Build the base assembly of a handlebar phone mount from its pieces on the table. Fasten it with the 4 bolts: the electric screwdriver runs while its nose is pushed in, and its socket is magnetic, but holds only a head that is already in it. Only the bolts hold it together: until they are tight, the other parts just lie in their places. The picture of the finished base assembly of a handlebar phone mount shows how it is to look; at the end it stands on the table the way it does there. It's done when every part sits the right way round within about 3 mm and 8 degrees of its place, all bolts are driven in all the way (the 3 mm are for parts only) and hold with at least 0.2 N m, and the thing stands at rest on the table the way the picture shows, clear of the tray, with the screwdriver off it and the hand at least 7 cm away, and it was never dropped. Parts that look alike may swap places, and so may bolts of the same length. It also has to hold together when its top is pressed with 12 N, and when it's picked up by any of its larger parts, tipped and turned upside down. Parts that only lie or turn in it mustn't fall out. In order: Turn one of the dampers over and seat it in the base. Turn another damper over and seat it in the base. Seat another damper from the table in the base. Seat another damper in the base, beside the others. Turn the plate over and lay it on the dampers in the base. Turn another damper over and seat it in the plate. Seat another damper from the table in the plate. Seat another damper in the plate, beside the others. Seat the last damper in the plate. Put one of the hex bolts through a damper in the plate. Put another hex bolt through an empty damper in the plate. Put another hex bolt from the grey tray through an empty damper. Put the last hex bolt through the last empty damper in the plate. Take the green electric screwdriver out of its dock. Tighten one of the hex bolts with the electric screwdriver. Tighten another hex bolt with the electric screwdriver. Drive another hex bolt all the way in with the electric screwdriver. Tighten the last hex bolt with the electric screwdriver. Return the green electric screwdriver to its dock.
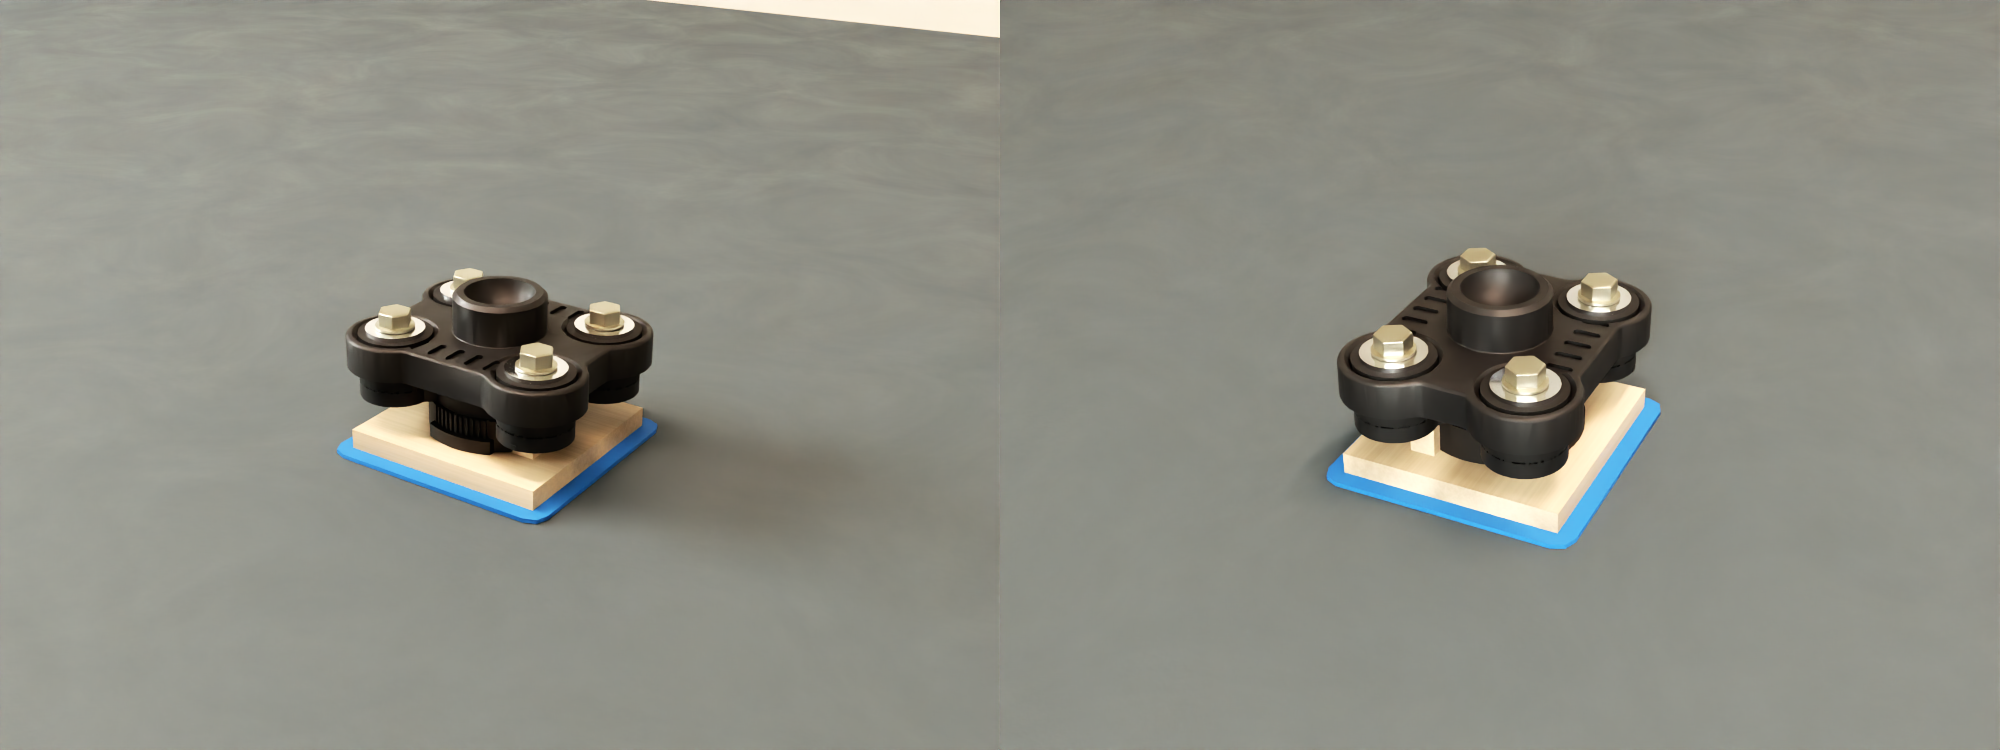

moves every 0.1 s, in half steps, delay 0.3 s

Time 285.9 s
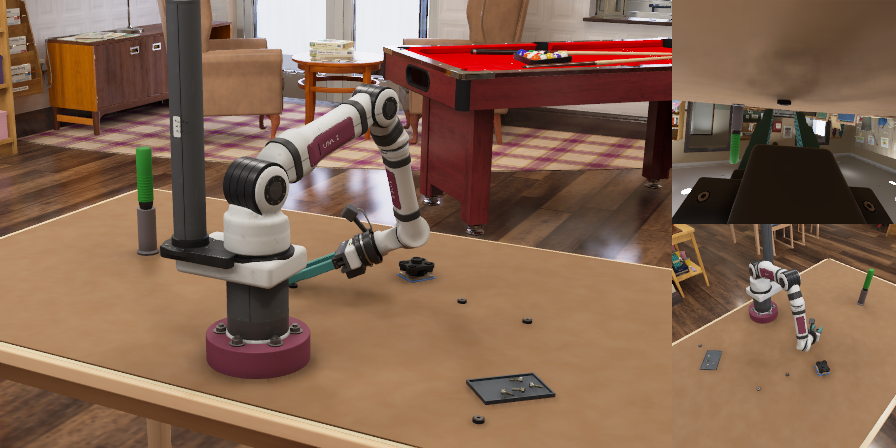C517 R477670736409539510489501401027

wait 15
R502504501
R503510503
R501512503
R502512501
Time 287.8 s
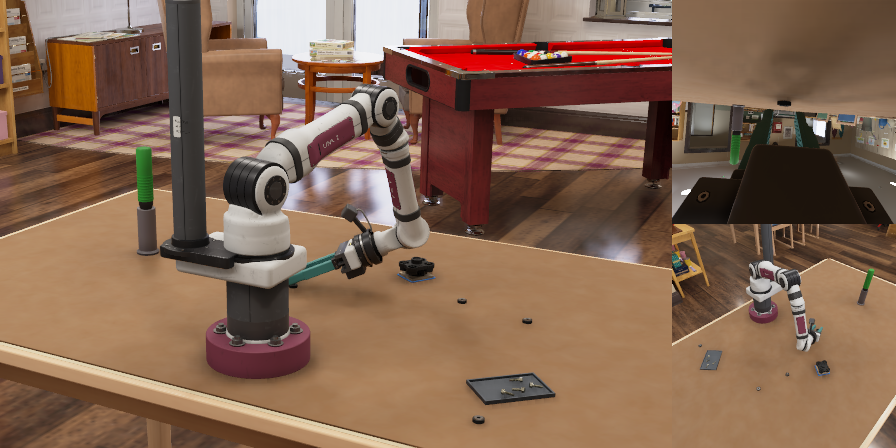C517 R477670736409540510489501401027

R502508501
R500504500
hold
hold
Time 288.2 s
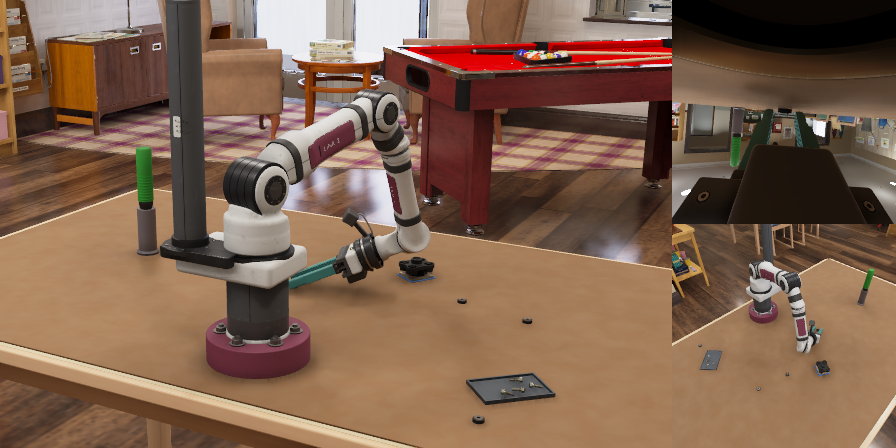C517 R477673736409539510489501401027

hold
hold
hold
hold
R500500500500500500472
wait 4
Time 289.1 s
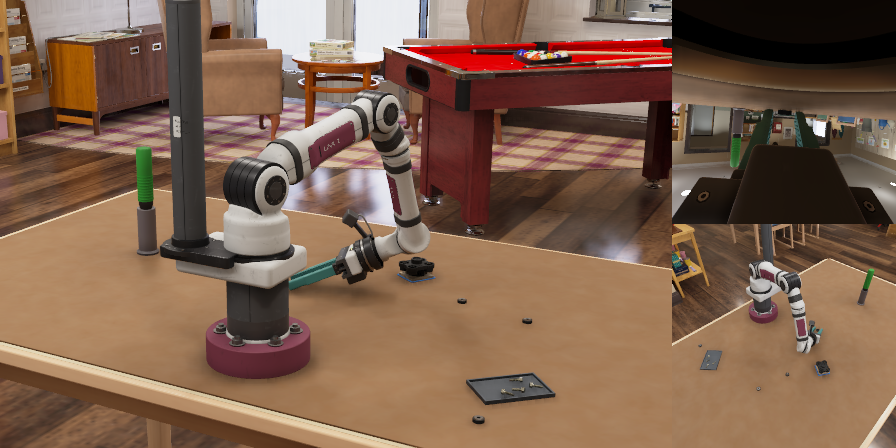C517 R477673736409540510489501401027

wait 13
R502494501
R504484501497500495500
R508476501493502489500
R515476501489504482500
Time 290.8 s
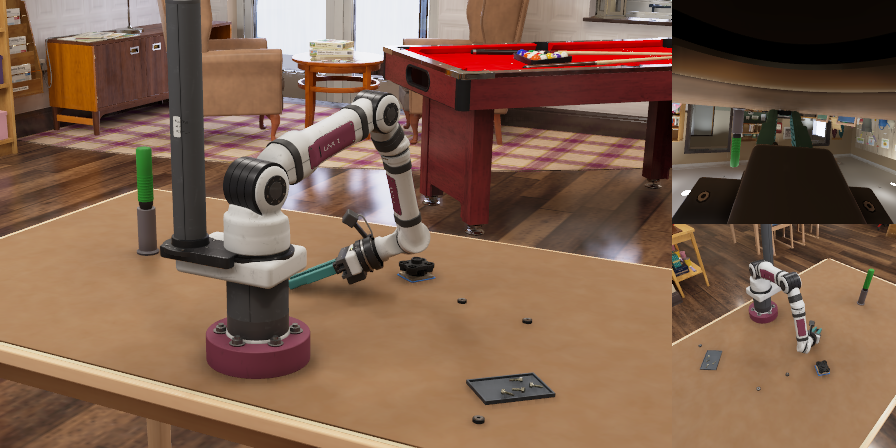C517 R477673736409540510489501401016

R520482502485506476500
R524486504481508473500
R525490502480508470500
R527492502481508468500
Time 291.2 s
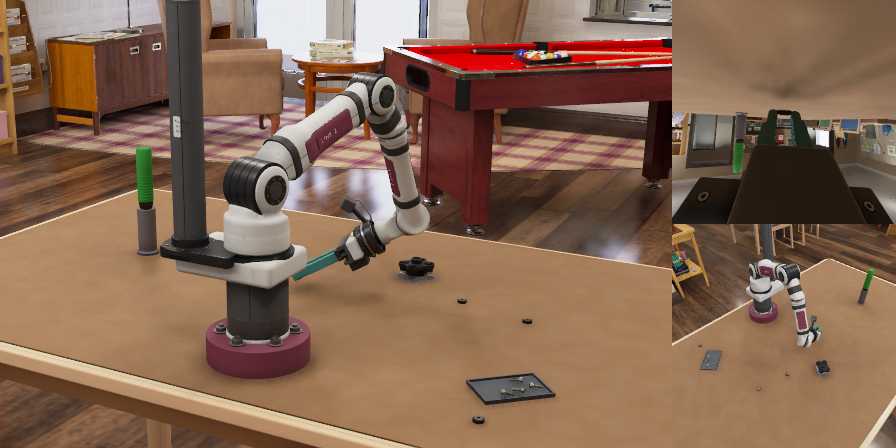C517 R480668736414550510486496401016

R526492504481508468500
R527494502481510468500
R527494502481510468500
R527496502480508470500
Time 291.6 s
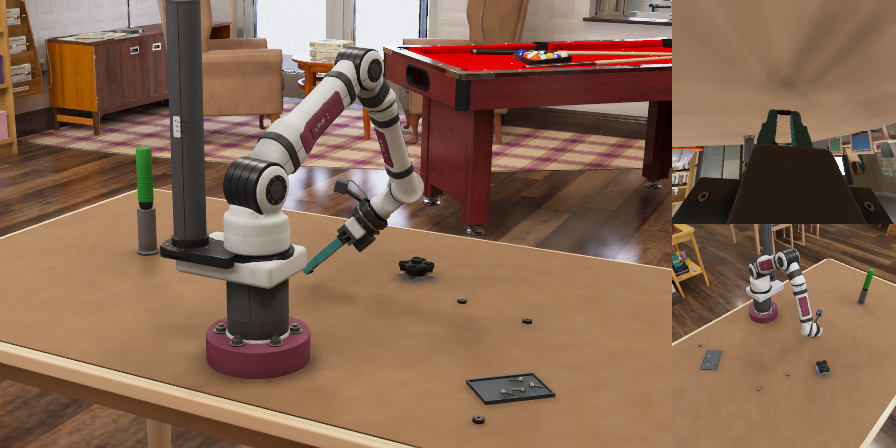C517 R486666737428569507478486404016

R527496502478508470500
R527496502479508468500
R527498502481508468500
R526498504481510468500
